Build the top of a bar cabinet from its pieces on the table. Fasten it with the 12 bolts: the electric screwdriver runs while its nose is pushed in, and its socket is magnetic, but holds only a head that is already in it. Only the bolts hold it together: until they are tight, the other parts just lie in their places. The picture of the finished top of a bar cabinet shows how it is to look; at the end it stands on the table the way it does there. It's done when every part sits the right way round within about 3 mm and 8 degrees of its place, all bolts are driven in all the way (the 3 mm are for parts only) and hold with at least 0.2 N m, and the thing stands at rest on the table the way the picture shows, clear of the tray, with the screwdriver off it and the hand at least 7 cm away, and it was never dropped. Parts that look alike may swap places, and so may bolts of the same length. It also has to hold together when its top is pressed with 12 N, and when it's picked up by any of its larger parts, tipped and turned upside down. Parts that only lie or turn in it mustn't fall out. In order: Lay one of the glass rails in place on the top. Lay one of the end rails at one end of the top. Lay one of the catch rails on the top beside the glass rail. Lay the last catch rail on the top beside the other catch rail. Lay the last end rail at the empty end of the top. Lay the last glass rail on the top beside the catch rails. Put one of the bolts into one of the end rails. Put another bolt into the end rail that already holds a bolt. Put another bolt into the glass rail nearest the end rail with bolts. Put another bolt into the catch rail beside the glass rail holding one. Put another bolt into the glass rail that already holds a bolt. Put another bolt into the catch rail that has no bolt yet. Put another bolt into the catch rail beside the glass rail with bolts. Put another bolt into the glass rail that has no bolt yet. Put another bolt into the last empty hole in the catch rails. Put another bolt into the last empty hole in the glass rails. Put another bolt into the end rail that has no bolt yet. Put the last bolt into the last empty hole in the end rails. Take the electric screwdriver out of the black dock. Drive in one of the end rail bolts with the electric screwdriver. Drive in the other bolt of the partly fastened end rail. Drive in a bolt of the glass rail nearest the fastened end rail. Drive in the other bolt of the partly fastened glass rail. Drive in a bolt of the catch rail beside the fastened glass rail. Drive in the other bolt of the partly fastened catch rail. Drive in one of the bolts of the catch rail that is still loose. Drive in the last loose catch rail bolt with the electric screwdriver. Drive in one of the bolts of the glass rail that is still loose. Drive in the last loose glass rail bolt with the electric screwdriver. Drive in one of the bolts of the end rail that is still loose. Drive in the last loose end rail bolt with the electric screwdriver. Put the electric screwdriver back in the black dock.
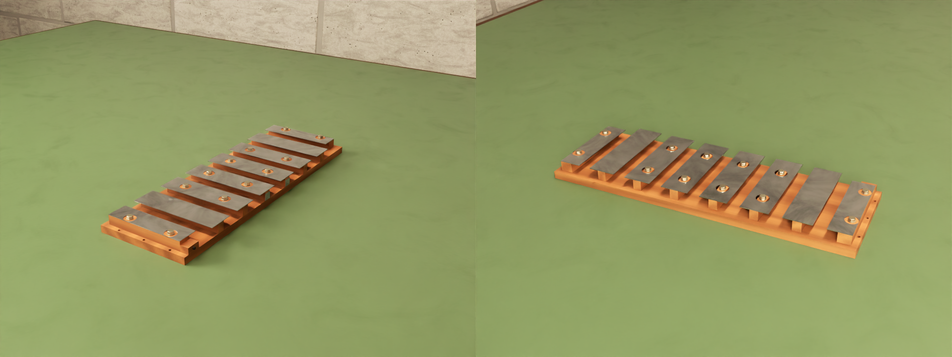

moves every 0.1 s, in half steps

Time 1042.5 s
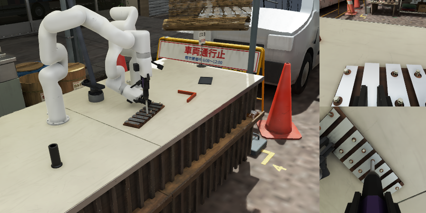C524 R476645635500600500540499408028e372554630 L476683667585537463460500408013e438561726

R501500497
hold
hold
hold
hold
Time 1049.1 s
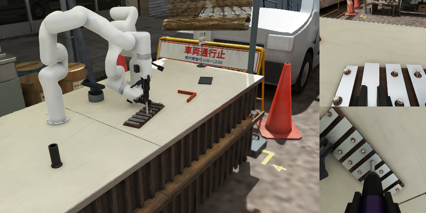C524 R476646635500600499540500408028e373555630 L476683667585537463460500408013e438561726

R497516499
hold
R497514499
hold
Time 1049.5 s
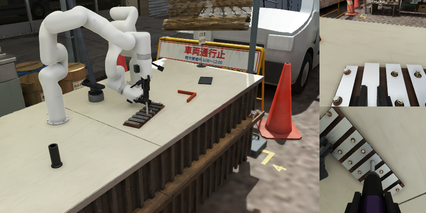C524 R476647635500600499540500408028e373555630 L476683667585537463460500408013e438561726

hold
R497514499
hold
hold
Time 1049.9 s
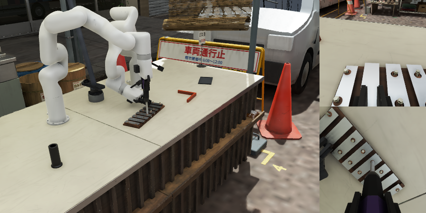C524 R476647635500600499540500408028e373555630 L476683667585537463460500408013e438561726

hold
R497514499
hold
hold
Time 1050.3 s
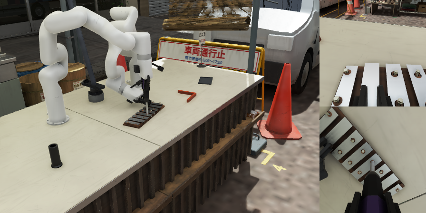C524 R476647635500600499540500408028e373555630 L476683667585537463460500408013e438561726

R497514499
hold
R497514499
hold
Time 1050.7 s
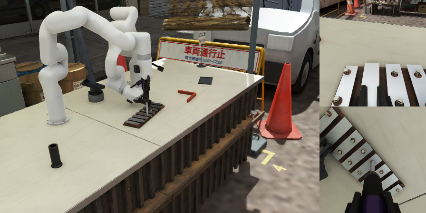C524 R476647635500600499540500408028e373555630 L476683667585537463460500408013e438561726

R497514499
hold
R497514499
hold
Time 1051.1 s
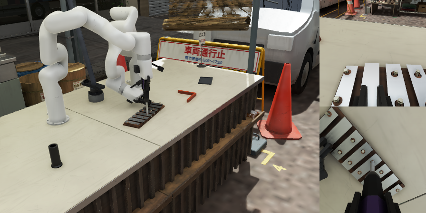C524 R476647635500600499540500408028e373555630 L476683667585537463460500408013e438561726

R497514499
hold
R497514499
hold
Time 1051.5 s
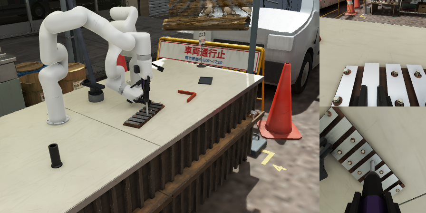C524 R476647635500600499540500408028e373555630 L476683667585537463460500408013e438561726

R497514499
hold
R497514499
hold
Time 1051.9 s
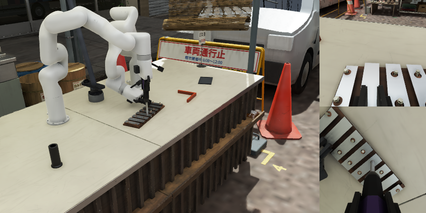C524 R476647635500600499540500408028e374555630 L476683667585537463460500408013e438561726

R497514499
hold
R497514499
hold
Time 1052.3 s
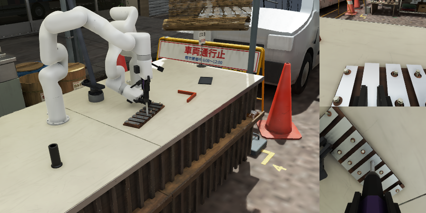C524 R476647635500600499540499409028e374555630 L476683667585537463460500408013e438561726

hold
R497516499
hold
R497514499
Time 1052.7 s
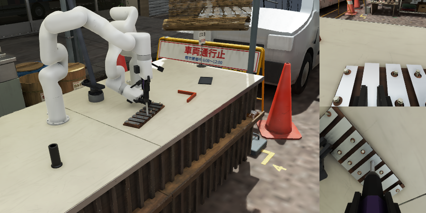C524 R476647635500600499540499408028e374555630 L476683667585537463460500408013e438561726

hold
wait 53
R497512499
R497502499
R497488499
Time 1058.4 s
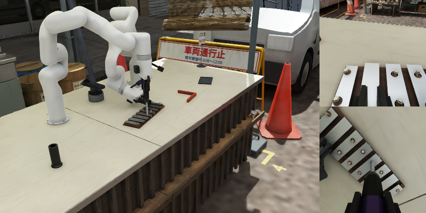C524 R476647635500600499540499408028e373555630 L476683667585537463460500408013e438561726

R497472499
R501462504
R510466522
R512488538
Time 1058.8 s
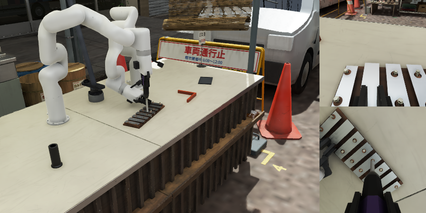C524 R476641636501600500539499408028e372554630 L476683667585537463460500408013e438561726

R515502543
R514504534
R506502520
hold
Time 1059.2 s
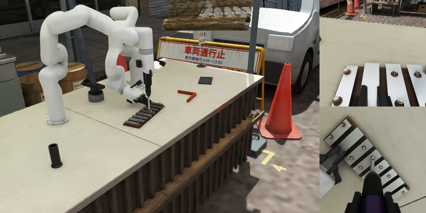C524 R478642643500600499540499408028e375555631 L476683667585537463460500408013e438561726

hold
hold
hold
hold
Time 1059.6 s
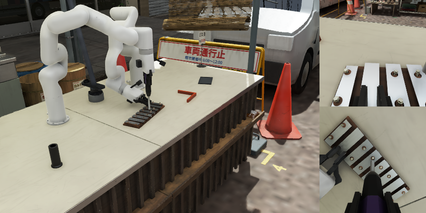C524 R479642643500600499540499408028e375555631 L476683667585537463460500408013e438561726

hold
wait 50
R506502501
R512508504
R512508504
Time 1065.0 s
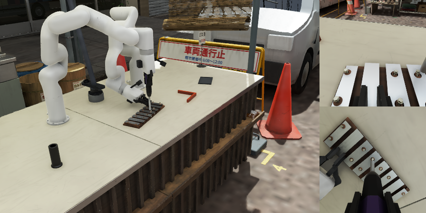C524 R480643644500600499539499408028e376556630 L476683667585537463460500408013e438561726

R507504503
hold
R500502500
R503502501
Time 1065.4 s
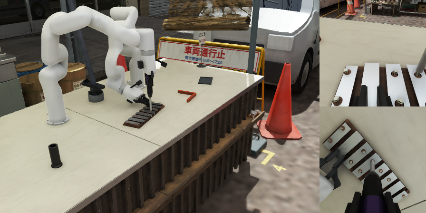C524 R481644644500600499540499408028e377556630 L476683667585537463460500408013e438561726

R503502501
R503500501
hold
hold
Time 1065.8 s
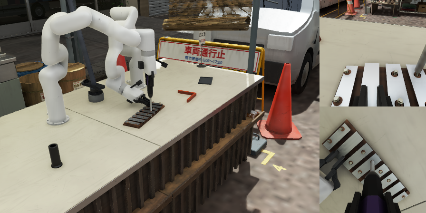C524 R481645644500600499540499408028e378557630 L476683667585537463460500408013e438561726

R497500499
R496500498
R496498498
R497498499
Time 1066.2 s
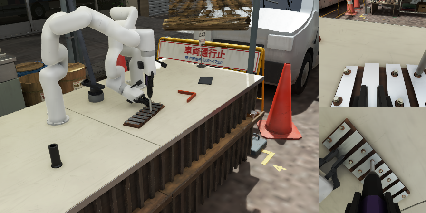C524 R480645644500600499540499408028e378556630 L476683667585537463460500408013e438561726

hold
R500502500
hold
hold
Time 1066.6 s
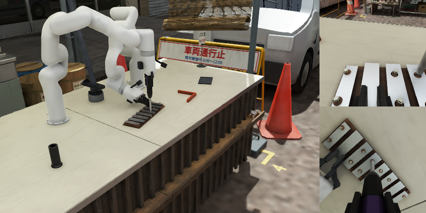C524 R480645644500600499540499408028e377556630 L476683667585537463460500408013e438561726

R500502500
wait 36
R500504500
R500506500
R500508500
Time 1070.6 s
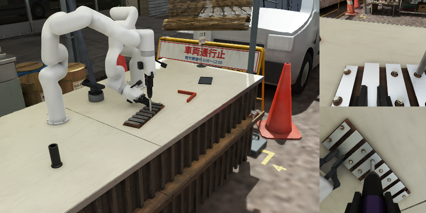C524 R480645644500600499540499408028e377556630 L476683667585537463460500408013e438561726

R500510500
R500510500
R500510500
R500510500
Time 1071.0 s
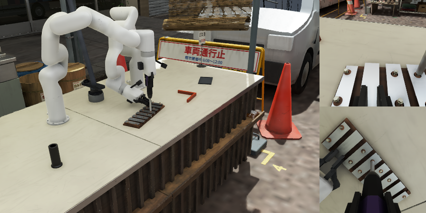C524 R480646644500600499540499408028e378557630 L476683667585537463460500408013e438561726

hold
R500510500
R500512500
hold
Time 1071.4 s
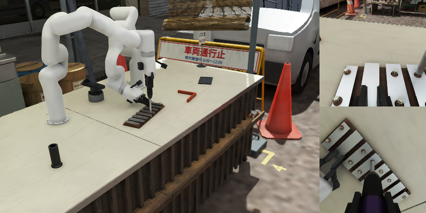C524 R480646644500600499539499408028e378557630 L476683667585537463460500408013e438561726

hold
hold
hold
R499512498
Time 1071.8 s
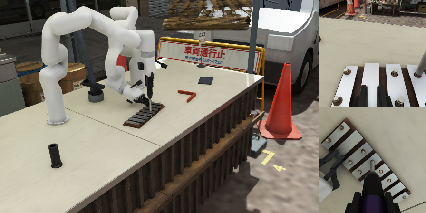C524 R480646644500600499540499408028e378557630 L476683667585537463460500408013e438561726

hold
hold
hold
hold
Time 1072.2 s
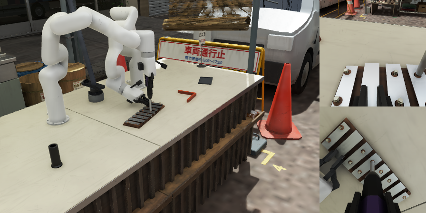C524 R480646644500600499540500408028e378557630 L476683667585537463460500408013e438561726

R498512501
hold
hold
hold
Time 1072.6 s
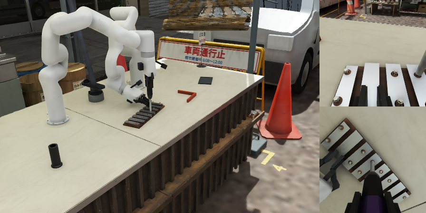C524 R480646644500600499539499408028e378557630 L476683667585537463460500408013e438561726

R499512498
hold
hold
hold
